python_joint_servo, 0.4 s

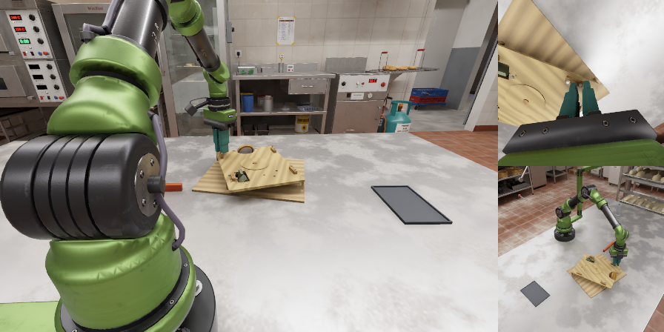R joints 1 44 -9 80 -11 67 15, 505 -56 58, 0 0 -100, 70 72 0, 12. Camera -174 -122 314, 90 -2 -43, -3 -100 -1
arm.servo_j([0.009, 0.761, -0.156, 1.393, -0.192, 1.168, 0.258])
arm.gripper.move(0.012)

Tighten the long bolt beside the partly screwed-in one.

arm.servo_j([0.099, 0.758, -0.010, 1.388, -0.310, 1.165, -0.290])
